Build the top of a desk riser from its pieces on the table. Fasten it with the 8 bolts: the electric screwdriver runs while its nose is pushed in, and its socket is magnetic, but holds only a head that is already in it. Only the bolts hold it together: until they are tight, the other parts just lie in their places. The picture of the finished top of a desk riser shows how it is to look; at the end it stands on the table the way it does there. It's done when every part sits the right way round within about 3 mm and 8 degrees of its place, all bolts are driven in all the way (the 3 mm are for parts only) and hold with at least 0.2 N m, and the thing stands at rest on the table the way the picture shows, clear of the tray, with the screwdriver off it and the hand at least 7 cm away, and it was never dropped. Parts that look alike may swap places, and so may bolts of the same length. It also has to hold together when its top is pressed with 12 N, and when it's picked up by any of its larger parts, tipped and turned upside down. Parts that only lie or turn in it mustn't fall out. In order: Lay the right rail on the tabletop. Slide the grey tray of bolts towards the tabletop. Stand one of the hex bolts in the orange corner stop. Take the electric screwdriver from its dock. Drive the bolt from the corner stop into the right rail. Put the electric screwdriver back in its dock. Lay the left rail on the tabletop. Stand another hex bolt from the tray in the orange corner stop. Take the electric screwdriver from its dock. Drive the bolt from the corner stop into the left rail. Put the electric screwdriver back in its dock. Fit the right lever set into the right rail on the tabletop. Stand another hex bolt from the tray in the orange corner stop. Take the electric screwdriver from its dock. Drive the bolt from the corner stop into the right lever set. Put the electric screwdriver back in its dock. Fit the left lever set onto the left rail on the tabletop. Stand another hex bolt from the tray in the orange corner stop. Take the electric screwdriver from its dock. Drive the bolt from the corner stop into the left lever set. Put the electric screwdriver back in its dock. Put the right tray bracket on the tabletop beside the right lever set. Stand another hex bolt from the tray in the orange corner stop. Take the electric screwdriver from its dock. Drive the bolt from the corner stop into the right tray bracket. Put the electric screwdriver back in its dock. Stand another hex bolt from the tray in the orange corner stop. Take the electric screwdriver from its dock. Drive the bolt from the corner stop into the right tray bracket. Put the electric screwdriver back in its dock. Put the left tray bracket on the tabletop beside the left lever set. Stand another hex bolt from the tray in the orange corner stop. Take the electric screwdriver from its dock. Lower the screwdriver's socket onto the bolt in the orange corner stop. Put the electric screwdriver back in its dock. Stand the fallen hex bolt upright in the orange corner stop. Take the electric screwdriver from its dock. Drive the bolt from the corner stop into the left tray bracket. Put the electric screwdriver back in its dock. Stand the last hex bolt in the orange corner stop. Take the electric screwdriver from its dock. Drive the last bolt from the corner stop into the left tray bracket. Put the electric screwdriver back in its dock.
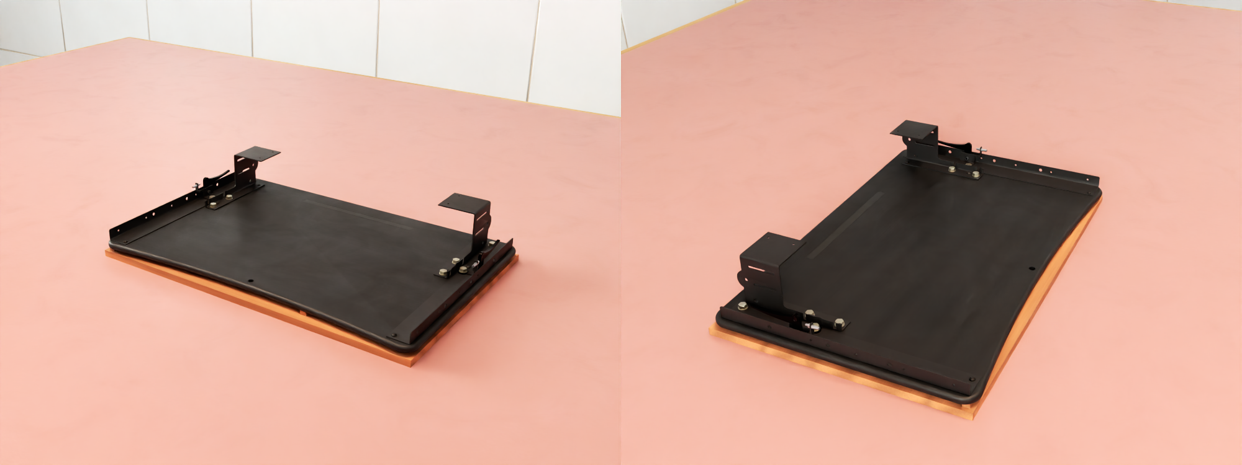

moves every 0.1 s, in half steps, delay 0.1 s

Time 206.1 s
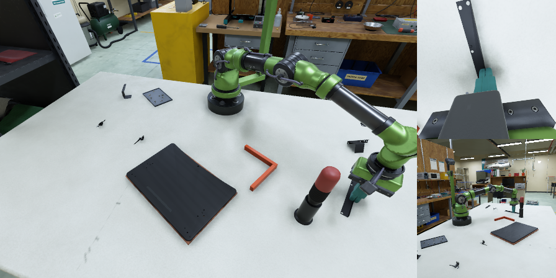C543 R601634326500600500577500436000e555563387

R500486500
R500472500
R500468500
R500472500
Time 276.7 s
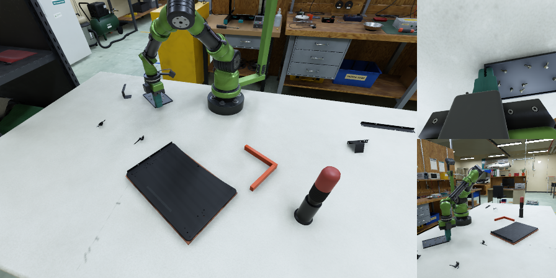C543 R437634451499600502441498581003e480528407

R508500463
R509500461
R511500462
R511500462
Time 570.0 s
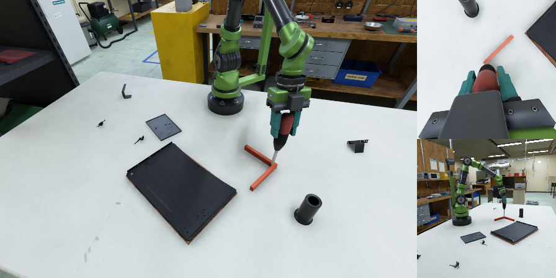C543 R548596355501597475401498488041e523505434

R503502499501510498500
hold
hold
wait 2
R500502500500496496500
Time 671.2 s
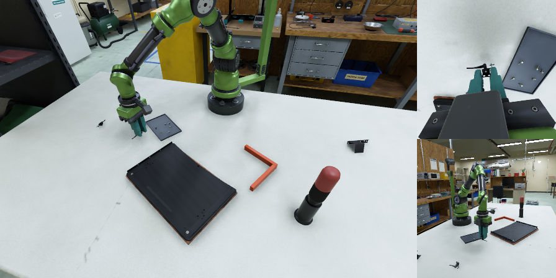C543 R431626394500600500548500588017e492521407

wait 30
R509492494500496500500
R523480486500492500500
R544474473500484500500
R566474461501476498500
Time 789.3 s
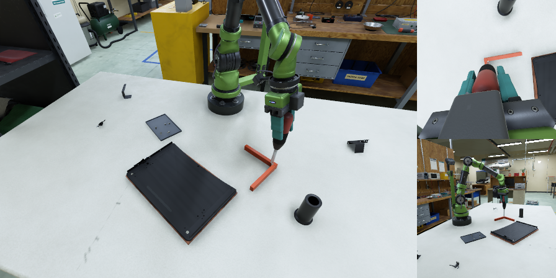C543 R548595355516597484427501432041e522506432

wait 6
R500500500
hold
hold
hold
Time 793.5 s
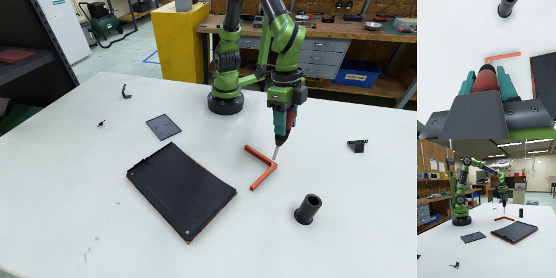C543 R549590355516597484427501432041e521505434

R500486500
hold
hold
hold
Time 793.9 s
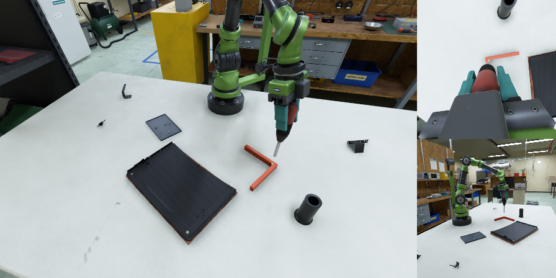C543 R549587355516597484427501432041e521505435

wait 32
R498502499
R498518499
R497532501
R499532502
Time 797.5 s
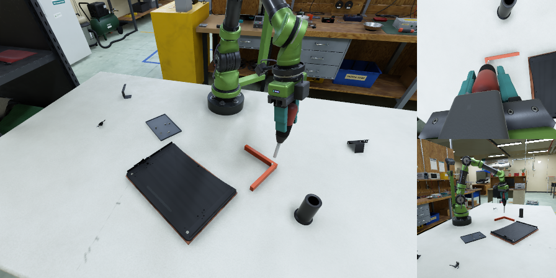C543 R549589354516597484427501432041e521505434

R499524502
R500510500
hold
hold
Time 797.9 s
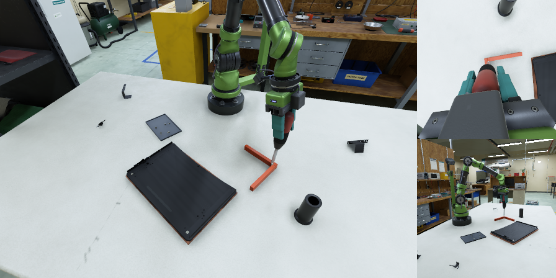C543 R549595355516597484427501432041e522506432

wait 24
R498498499
R498500499
R498502499
R500504500
R500504500
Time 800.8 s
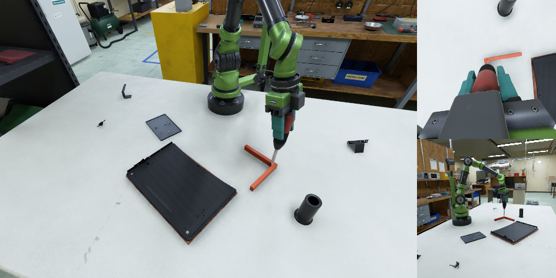C543 R548595354516597484427501432041e522506432

hold
hold
R500498500
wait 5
R500500500
hold
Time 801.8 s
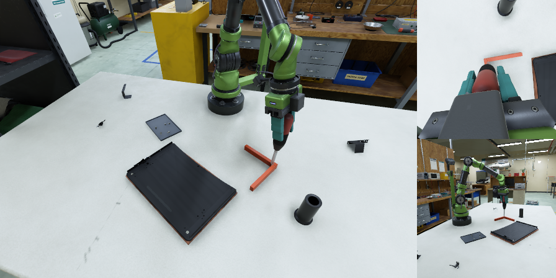C543 R548596354516597484427501432041e522506431

hold
hold
hold
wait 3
R500500500
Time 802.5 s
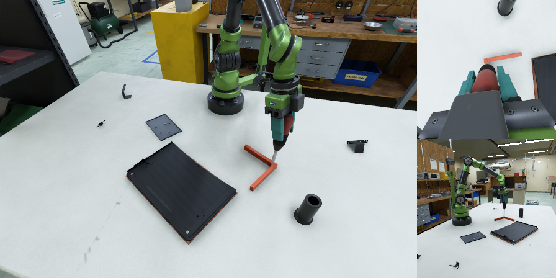C543 R548596354516597484427501432041e522506431

hold
hold
hold
hold
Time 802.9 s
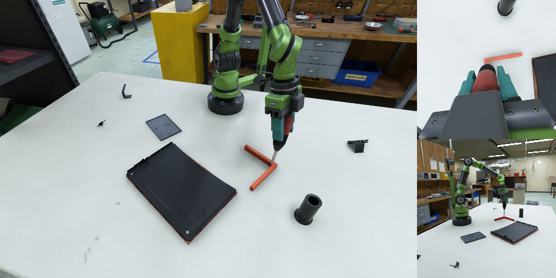C543 R548596354516597484427501432041e522506431

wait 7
R502502501
R504504500
R504504500500512500500
R503498499500524500500
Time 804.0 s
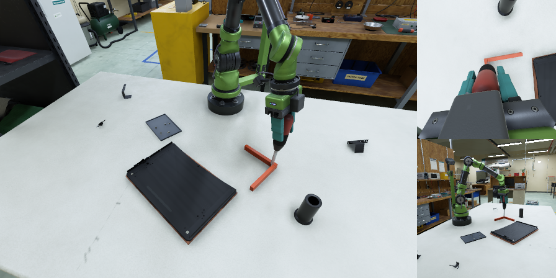C543 R549597354515598484427500432041e522506431

R500500500501530498500
R500500500501530498500
R500500500501530498500
R500500500501530498500
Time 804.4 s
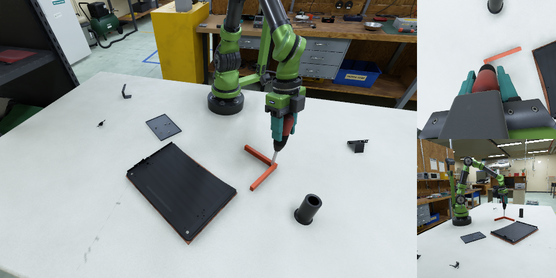C543 R549597354511598481414500449041e523506432

R500500500499530497500
R501500503499530497500
R502500501501530498500
R502500501501530498500
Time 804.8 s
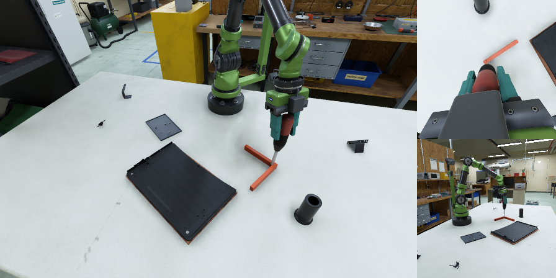C543 R548597354506597478405500470041e523506433

R500500500502530497500
R500500500502528497500
R502500501501518498500
hold
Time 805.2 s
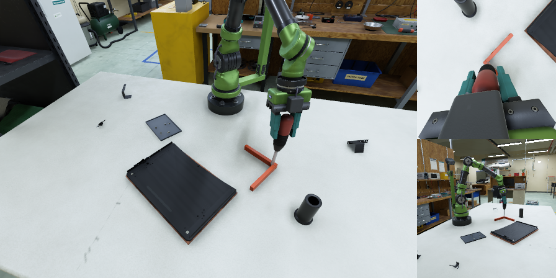C543 R548597354501598478400500492041e525506433

hold
hold
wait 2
R502496501
R502492501
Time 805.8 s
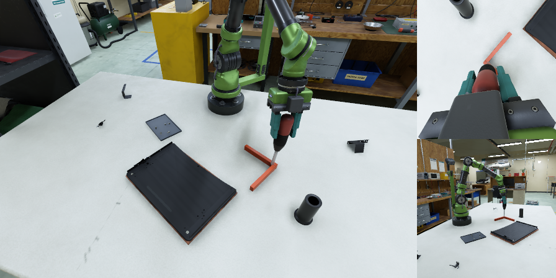C543 R548597354500597478400499495041e525506433

R502484501
R502474501
R502468501
R498464499
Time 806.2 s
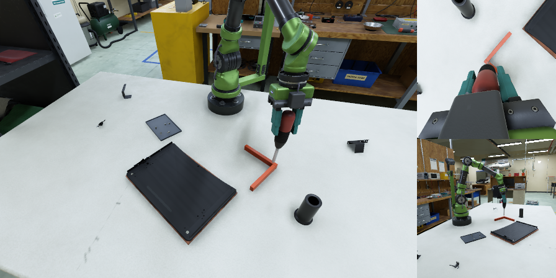C543 R548593355501598478400500495041e524505434

R498468499
R499476497
R500486500
R500494500
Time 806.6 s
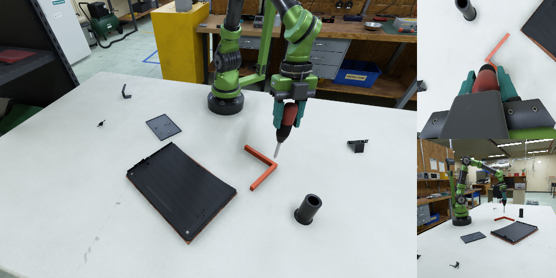C543 R548587354501598478400500495041e523505436

hold
hold
hold
hold
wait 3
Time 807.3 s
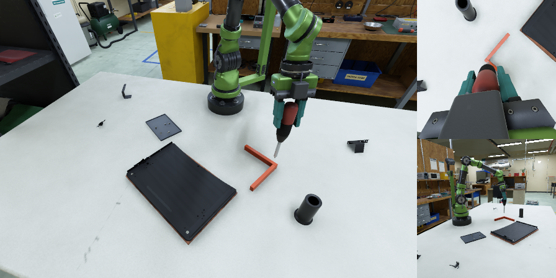C543 R548587354501598478400500495041e523505436

hold
hold
hold
hold
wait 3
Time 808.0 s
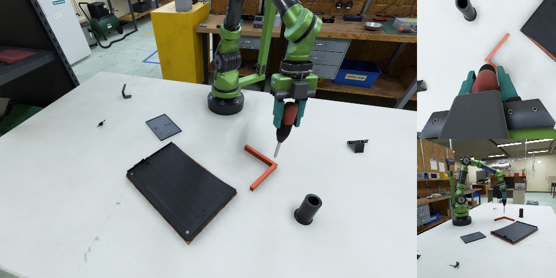C543 R548587354501598478400500495041e523505436

hold
hold
hold
hold
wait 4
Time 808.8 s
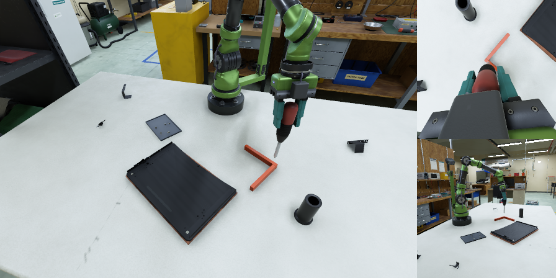C543 R548587354501598478400500495041e523505436

hold
hold
hold
hold
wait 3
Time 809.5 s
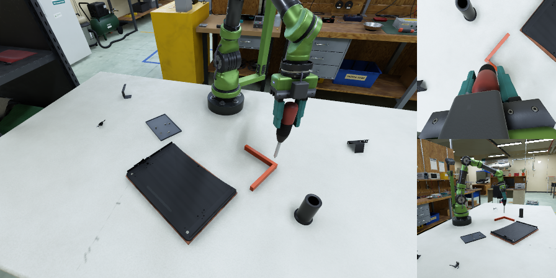C543 R548587354501598478400500495041e523505436

hold
hold
hold
hold
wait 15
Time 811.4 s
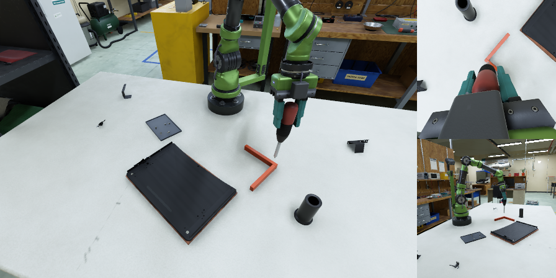C543 R548587354501598478400500495041e523505436

hold
hold
hold
hold
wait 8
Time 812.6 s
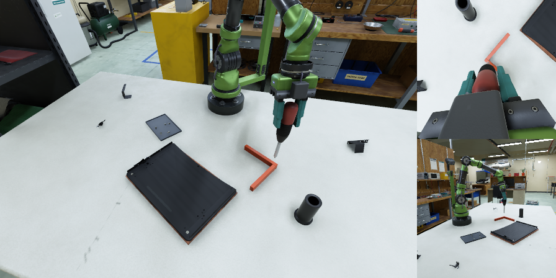C543 R548587354501598478400500495041e523505436

hold
hold
hold
hold
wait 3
